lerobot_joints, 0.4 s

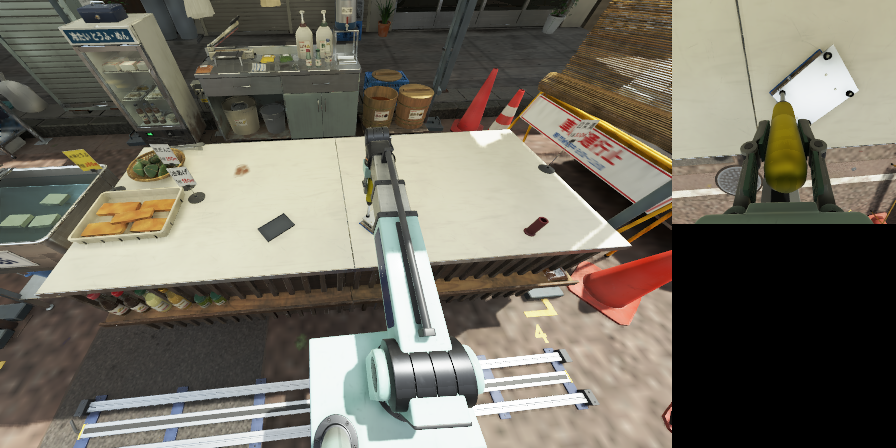R joints 3 98 83 83 -3 -96 -3, 676 -41 222, 3 -6 -100, -1 -100 6, 35. Torso joints 630. Base. Head -5 52. Camera 29 163 852, 61 -6 -79, -9 -100 0
{"j1.pos": 2.7, "j2.pos": 98.2, "j3.pos": 82.7, "j4.pos": 82.9, "j5.pos": -3.2, "j6.pos": -96.1, "j7.pos": -2.7, "grip.pos": 36, "t1.pos": 630.2, "forward.pos": 0.0, "left.pos": 0.0, "turn_left.pos": 0.0, "pan.pos": -5.4, "tilt.pos": 52.5}

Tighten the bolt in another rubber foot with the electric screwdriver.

{"j1.pos": 2.7, "j2.pos": 97.7, "j3.pos": 82.4, "j4.pos": 82.6, "j5.pos": -3.2, "j6.pos": -95.6, "j7.pos": -2.6, "grip.pos": 0, "t1.pos": 629.9, "forward.pos": 0.0, "left.pos": 0.1, "turn_left.pos": 0.0, "pan.pos": -5.4, "tilt.pos": 52.4}
